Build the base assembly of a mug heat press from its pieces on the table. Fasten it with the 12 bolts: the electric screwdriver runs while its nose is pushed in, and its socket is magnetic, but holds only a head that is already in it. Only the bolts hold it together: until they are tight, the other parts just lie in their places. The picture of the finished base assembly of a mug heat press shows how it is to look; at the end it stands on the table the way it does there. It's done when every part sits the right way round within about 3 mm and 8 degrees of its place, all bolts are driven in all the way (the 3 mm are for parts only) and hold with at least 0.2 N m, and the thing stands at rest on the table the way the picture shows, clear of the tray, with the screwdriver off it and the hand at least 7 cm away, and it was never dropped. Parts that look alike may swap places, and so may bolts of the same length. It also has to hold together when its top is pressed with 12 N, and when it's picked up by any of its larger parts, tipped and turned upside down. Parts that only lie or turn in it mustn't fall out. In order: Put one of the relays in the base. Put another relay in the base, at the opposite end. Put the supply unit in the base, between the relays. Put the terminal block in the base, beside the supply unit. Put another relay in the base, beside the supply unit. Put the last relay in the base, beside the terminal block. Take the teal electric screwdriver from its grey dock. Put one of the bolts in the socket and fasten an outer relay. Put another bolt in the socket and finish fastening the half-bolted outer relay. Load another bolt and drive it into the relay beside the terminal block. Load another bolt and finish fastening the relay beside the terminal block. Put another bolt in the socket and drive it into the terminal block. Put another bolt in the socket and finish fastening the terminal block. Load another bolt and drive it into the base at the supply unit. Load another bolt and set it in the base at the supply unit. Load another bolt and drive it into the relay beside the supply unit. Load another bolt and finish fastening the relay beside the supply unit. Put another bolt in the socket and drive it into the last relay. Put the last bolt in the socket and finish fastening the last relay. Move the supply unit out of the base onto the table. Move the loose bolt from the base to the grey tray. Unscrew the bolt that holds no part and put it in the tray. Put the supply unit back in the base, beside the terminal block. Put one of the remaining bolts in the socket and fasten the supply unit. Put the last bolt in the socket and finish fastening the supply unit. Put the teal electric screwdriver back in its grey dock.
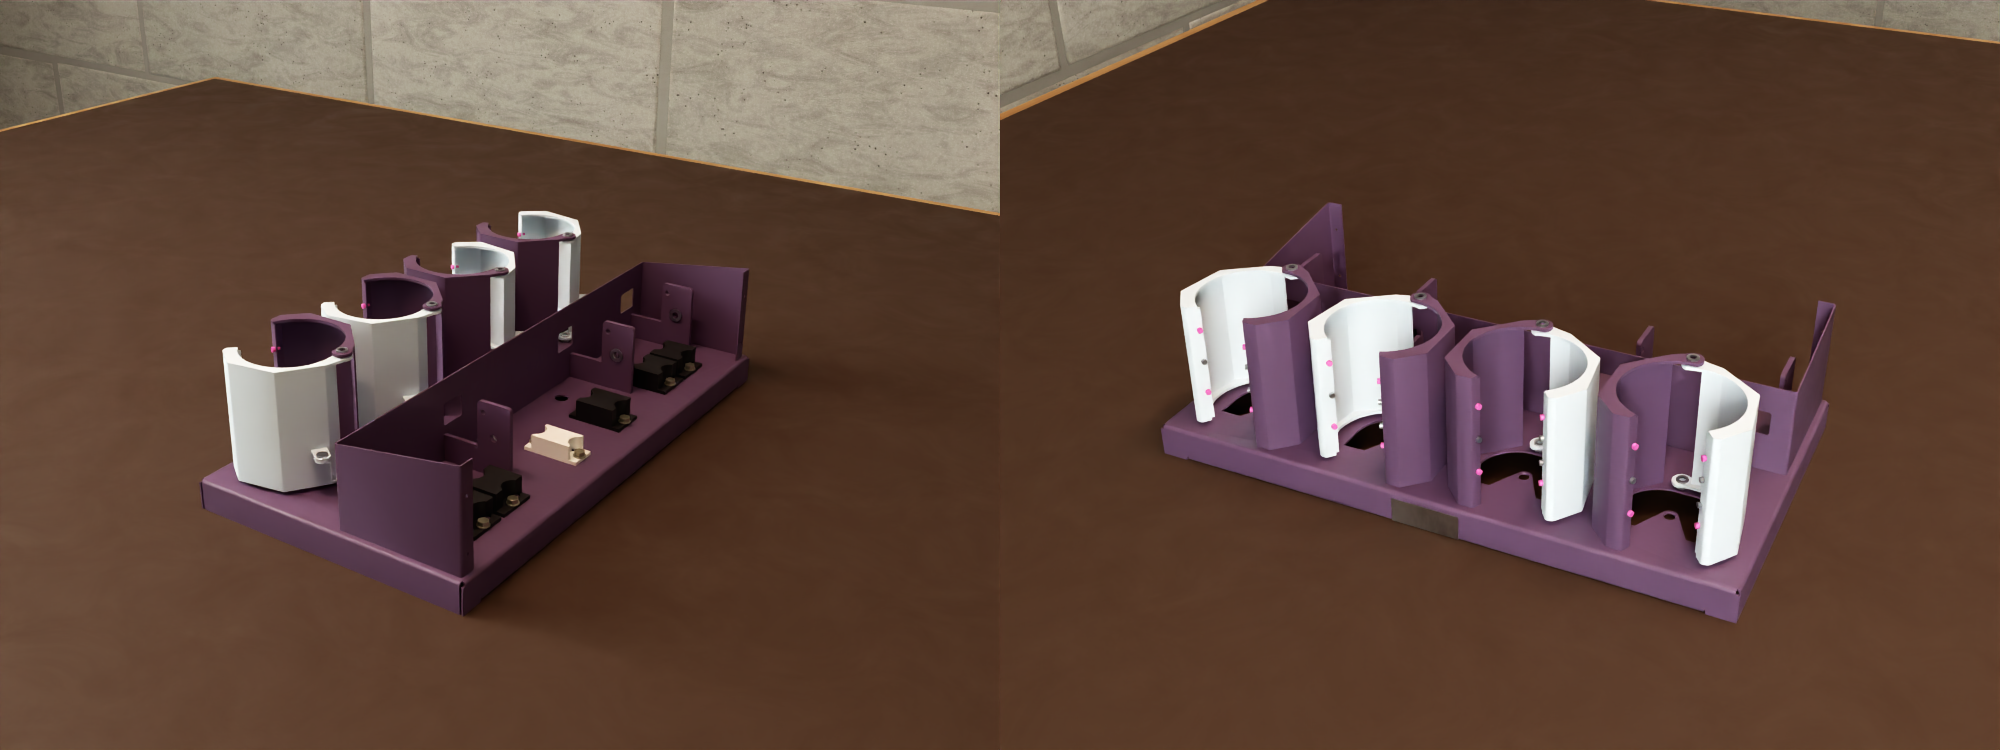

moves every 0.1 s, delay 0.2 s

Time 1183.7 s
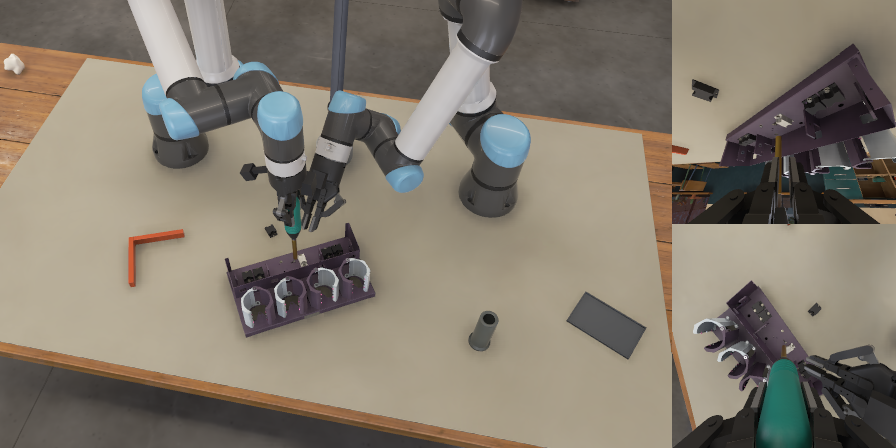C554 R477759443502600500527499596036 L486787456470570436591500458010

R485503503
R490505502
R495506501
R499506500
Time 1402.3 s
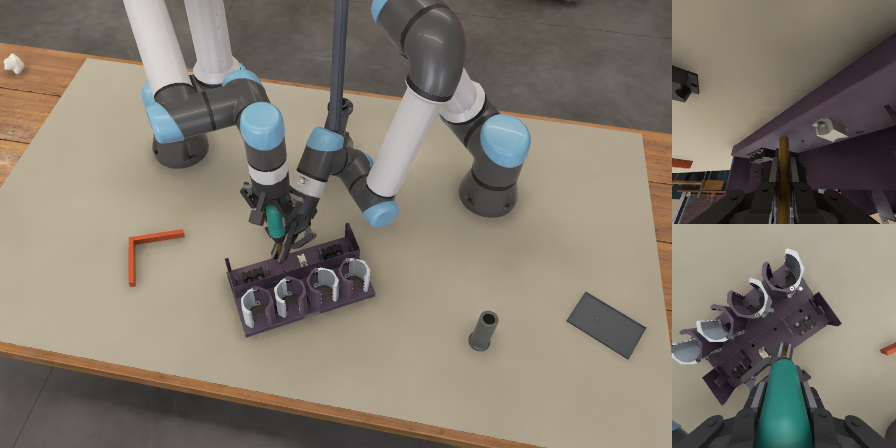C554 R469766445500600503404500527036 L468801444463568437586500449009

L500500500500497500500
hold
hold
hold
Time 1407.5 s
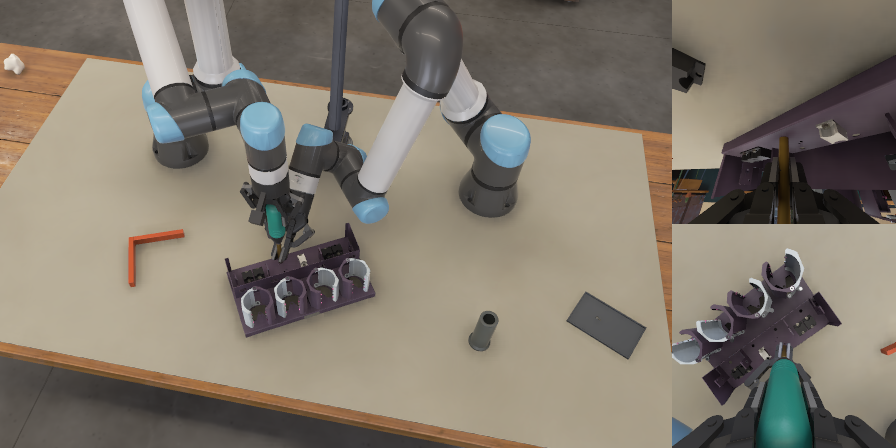C554 R469766445500600503404500527036 L468801444471568433592500460009

hold
L500500500500499500500
L500500500500497500500
L500500500500496500500
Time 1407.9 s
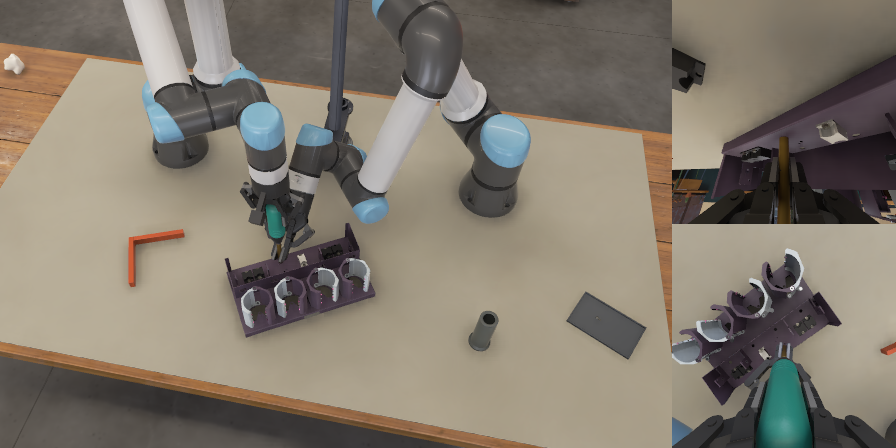C554 R469766445500600503404500527036 L468801444471568433592500460009

L500500500500496500500
L500500500500496500500
hold
hold
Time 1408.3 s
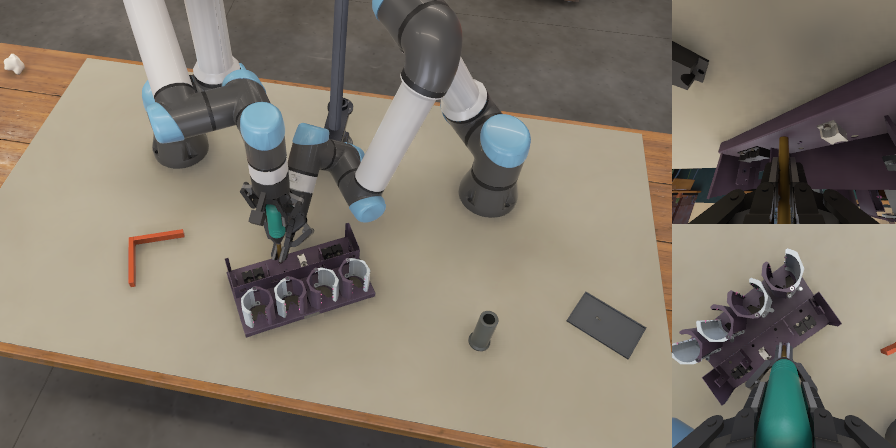C554 R469766445500600503404500527036 L469801444474568431594500465009

hold
hold
hold
hold
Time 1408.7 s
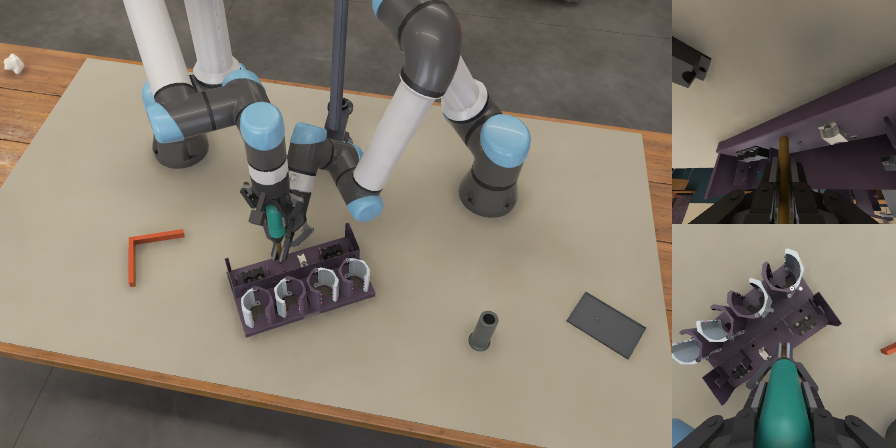C554 R469766445500600503404500527036 L469801444476568431594500467009

hold
hold
hold
hold
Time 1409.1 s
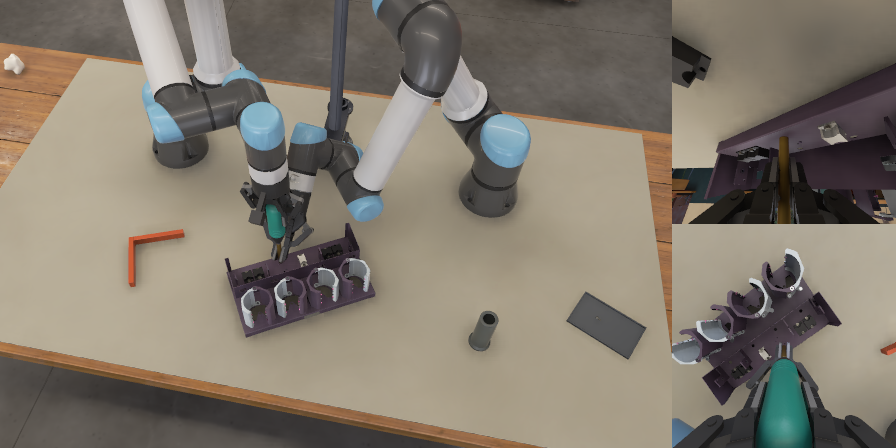C554 R469766445500600503404500527036 L469801444476568431594500467009

hold
hold
L500500500500499500500
L500500500500497500500
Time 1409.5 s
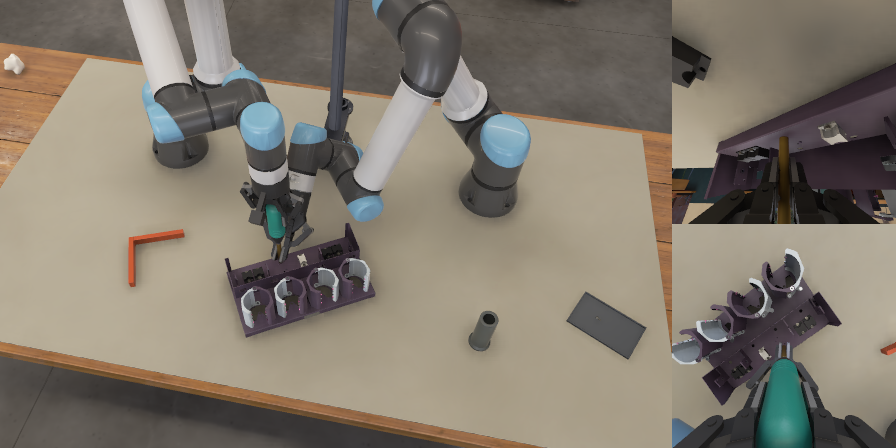C554 R469766445500600503404500527036 L469801444476568431594500467009

L500500500500496500500
L500500501500495500500
L500500501500496500500
hold
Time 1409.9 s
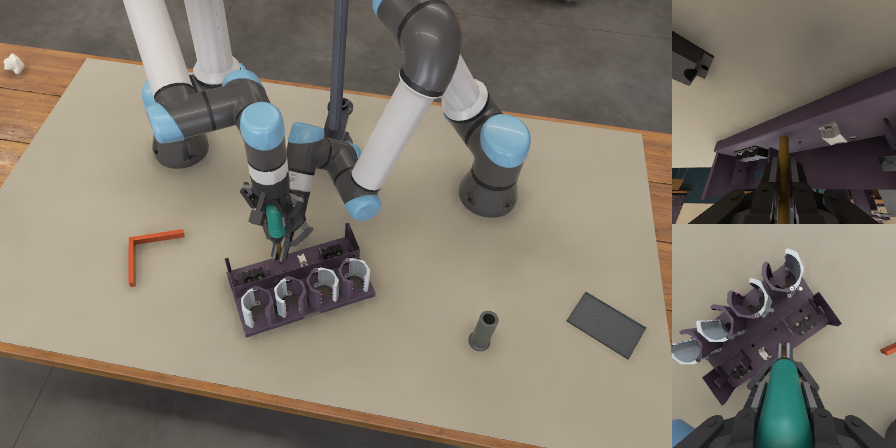C554 R469766445500600503404500527036 L469801444478568430596500470009

hold
hold
hold
hold
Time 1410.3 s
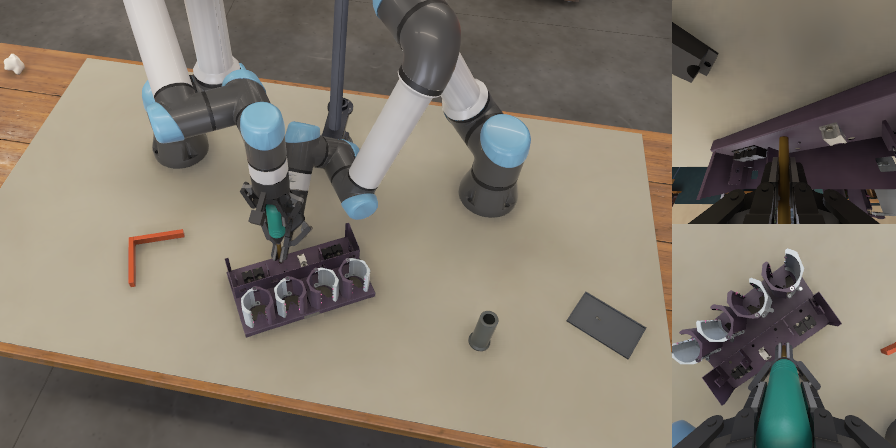C554 R469766445500600503404500527036 L469801444481568429597500474009

hold
hold
hold
hold
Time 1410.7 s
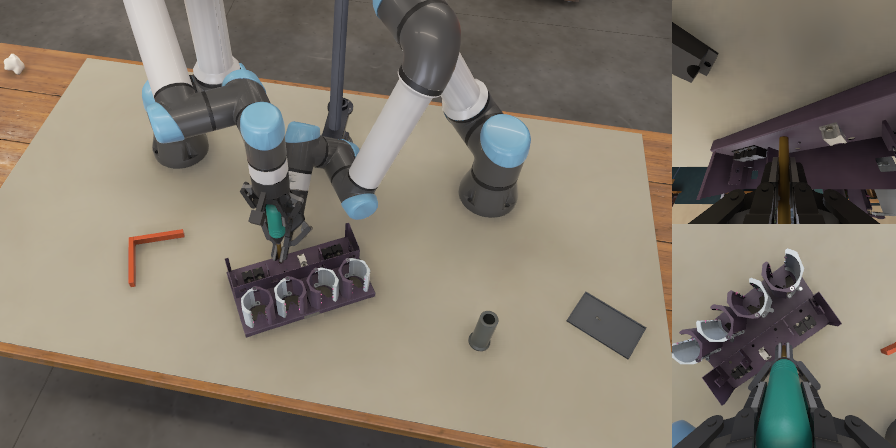C554 R469766445500600503404500527036 L469801444481568429597500474009

hold
hold
hold
L500500501501498500500
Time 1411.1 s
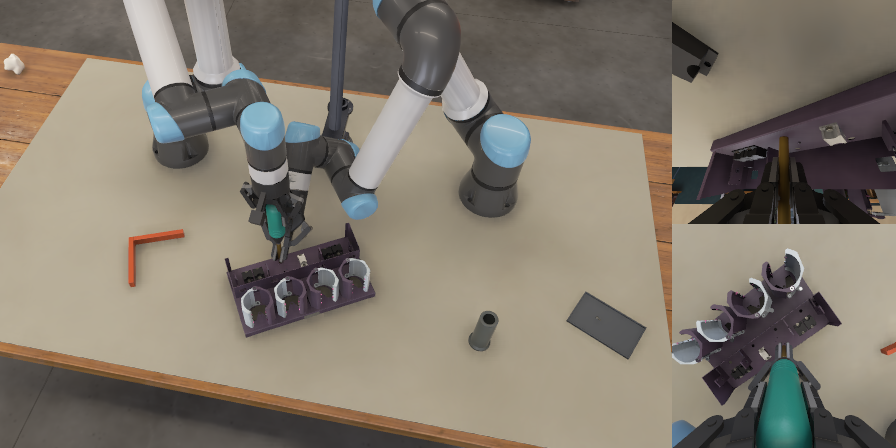C554 R469766445500600503404500527036 L469801444481568429597500474009

L500500501501496500500
L500500501500496500500
L500500501500496500500
hold
